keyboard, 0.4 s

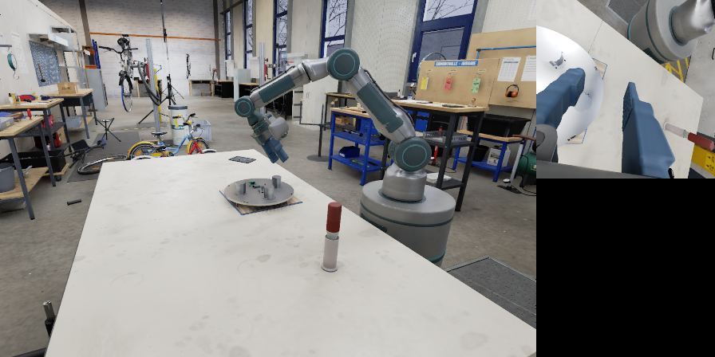R 65 321 1158, 60 80 -4, 44 -37 -82, 60. Base. Camera 530, 0 33 94, 100 -1 0

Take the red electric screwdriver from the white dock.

> d15 s78 k17 q20 j4
